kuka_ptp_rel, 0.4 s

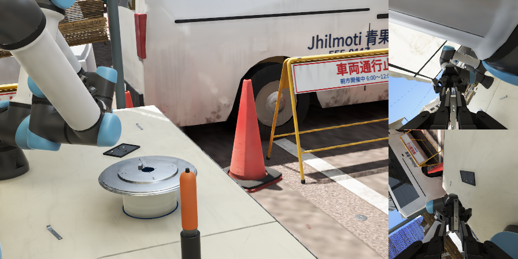R joints 54 24 116 206 75 -68, 307 242 246, 32 86 -40, -57 -16 -81, 24. L joints -40 21 127 34 64 -74, 309 318 223, -34 -87 36, -55 -13 -83, 8. Camera 213 -1107 557, 29 91 -30, 95 -32 -4

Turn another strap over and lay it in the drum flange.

R: PTP_REL {A1 -0.01, A2 0.23, A3 -0.10, A4 0.21, A5 -0.11, A6 0.10}
L: PTP_REL {A1 0.13, A2 0.01, A3 0.24, A4 -0.32, A5 -0.31, A6 -0.20}
L: GRIP(6.3)
